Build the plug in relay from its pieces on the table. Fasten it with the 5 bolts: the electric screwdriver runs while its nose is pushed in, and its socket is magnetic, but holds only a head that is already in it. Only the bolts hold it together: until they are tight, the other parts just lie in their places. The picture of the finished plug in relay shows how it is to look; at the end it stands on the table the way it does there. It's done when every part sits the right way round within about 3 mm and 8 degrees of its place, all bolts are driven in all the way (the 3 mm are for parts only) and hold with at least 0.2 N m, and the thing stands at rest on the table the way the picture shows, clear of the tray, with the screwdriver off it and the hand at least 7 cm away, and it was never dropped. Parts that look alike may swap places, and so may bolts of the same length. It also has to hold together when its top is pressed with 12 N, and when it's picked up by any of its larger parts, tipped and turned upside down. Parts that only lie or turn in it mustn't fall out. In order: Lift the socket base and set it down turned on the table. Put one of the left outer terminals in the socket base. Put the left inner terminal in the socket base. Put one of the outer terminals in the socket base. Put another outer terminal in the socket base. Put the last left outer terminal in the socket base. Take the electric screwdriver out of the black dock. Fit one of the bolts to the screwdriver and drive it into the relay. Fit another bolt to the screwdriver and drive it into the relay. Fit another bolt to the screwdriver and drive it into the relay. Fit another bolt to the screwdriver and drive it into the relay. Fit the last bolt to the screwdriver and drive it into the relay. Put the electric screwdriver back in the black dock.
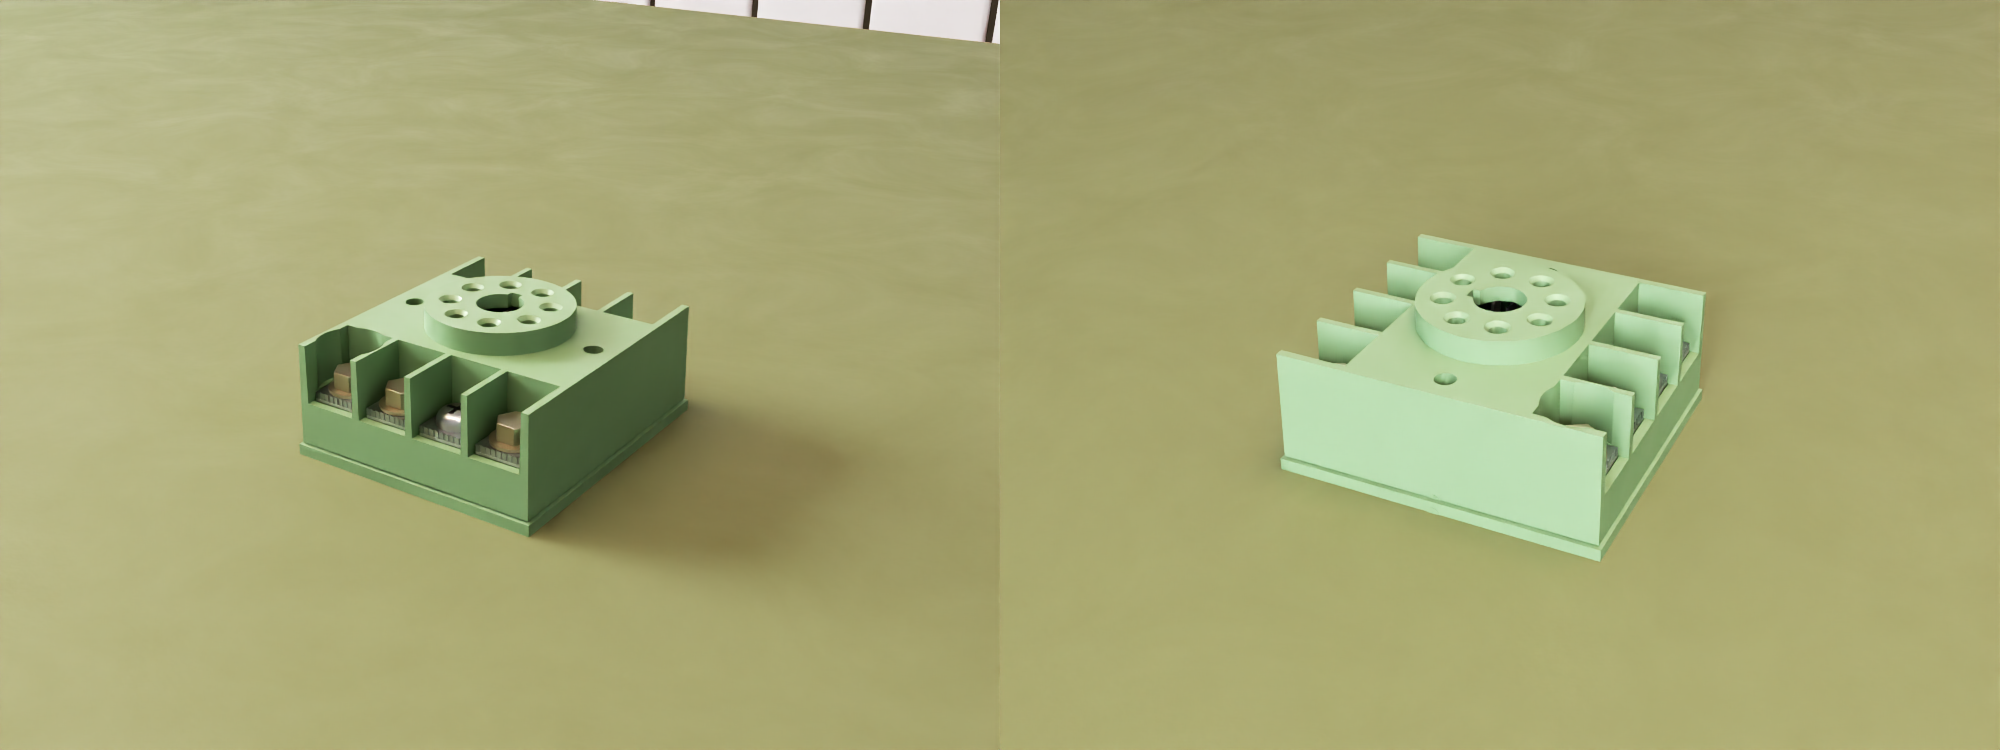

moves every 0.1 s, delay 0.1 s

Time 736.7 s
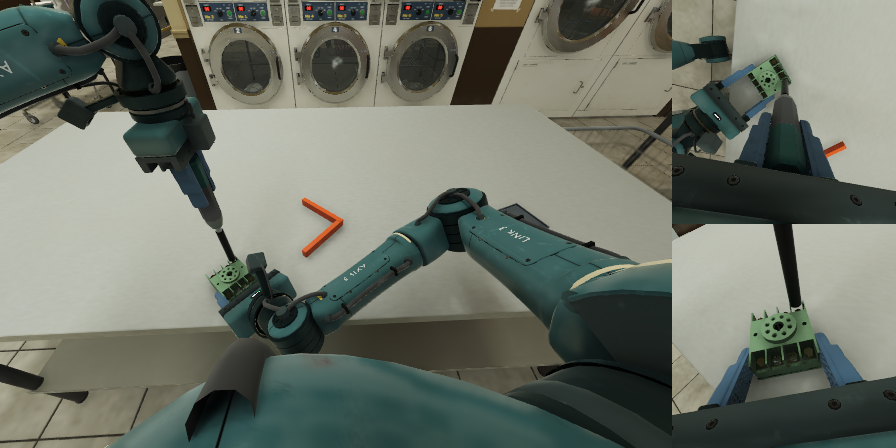C546 R451612315434545560568501574065e550573321 L449566327502600500495500600029e395528276 E483546

hold
hold
hold
hold
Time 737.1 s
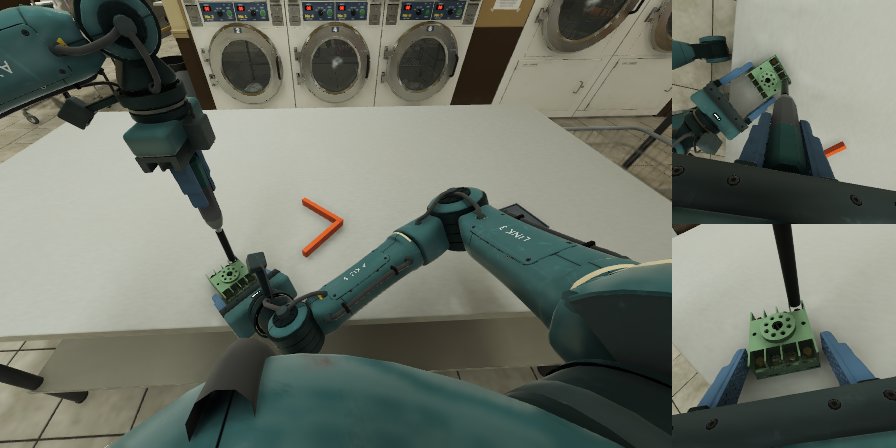C546 R452612315435546560568500574078e550573322 L449566327502600500495500600029e395528276 E483546

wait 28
R500499499
R504495496 L500494500
R508490492 L499487500e501489498
R512486488 L500479500e502479496
R515483486 L501473500
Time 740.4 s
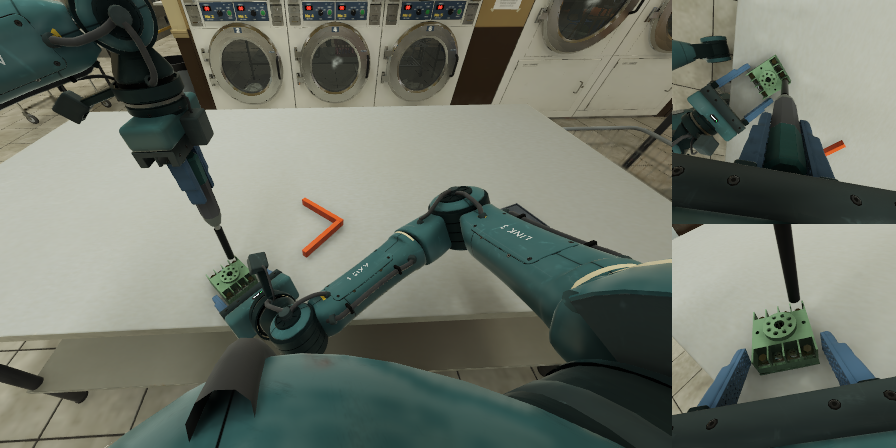C546 R453609313434546560568500574078e551572322 L449564327502600500495500600029e396525275 E483546

R514483491 L501472500e505479497
R511485498 L500474500e505478495
R515485508498501500500 L499480500
R522484516495502499500 L500486500
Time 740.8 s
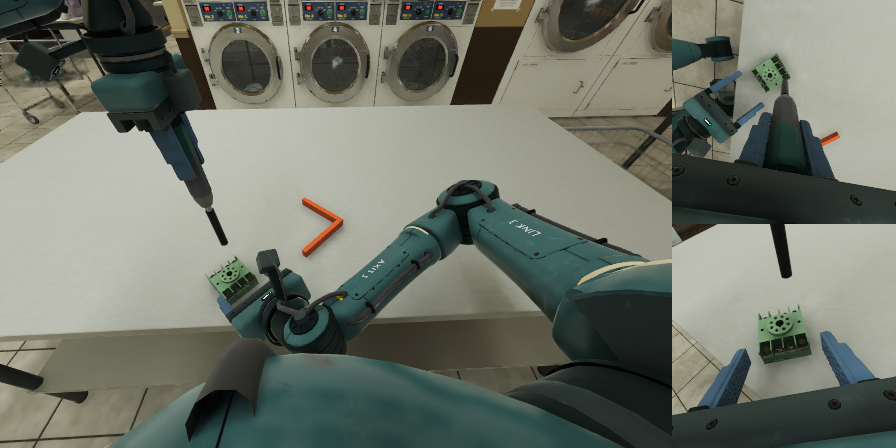C546 R459603310434546560568500574078e554570323 L449554327502600500495500600029e398516274 E483546

R530486521492503497500 L501492500
R536489521488504496500
R538492519485505495500
R538494517484506493500
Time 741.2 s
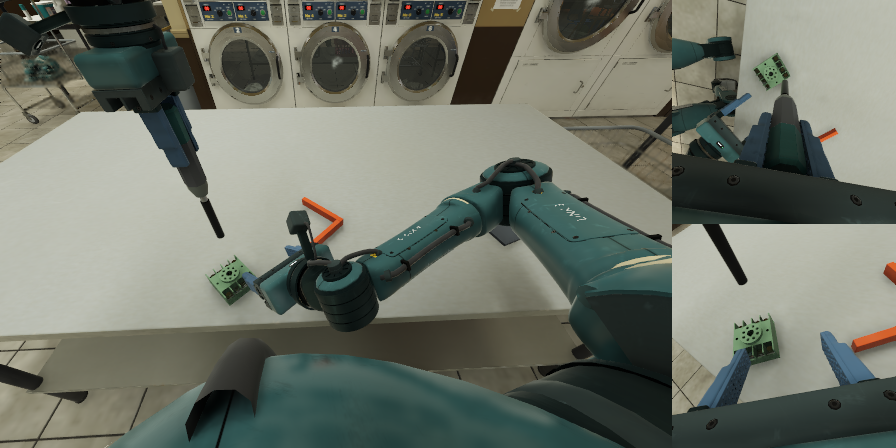C546 R472596318439556556571507570078e570560324 L449548327502600500495500600029e399514274 E483546

R538495515483507493500
R539495513482508492500
R540495511481509491500 L500499500
R540496509481510491500
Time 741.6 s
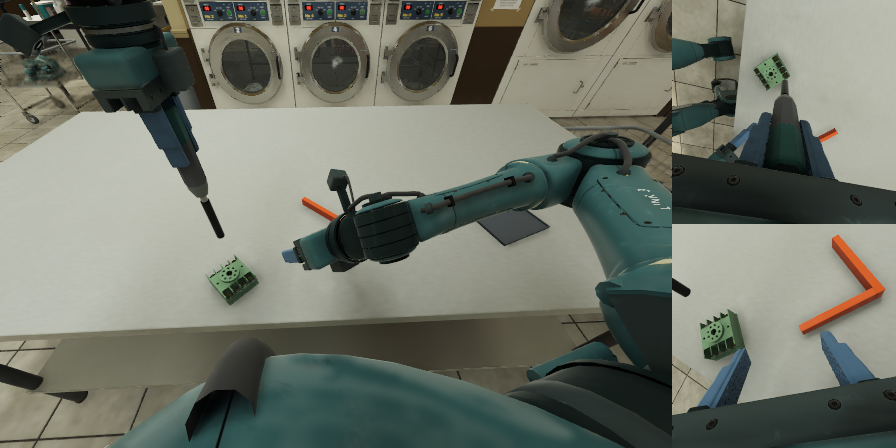C546 R489593325451575545579516559078e588549320 L449548327502600500495500600029e399514274 E483546

R540498507482511490500
R539499506483511489500
R540498505483511489500
R541498505484511489500
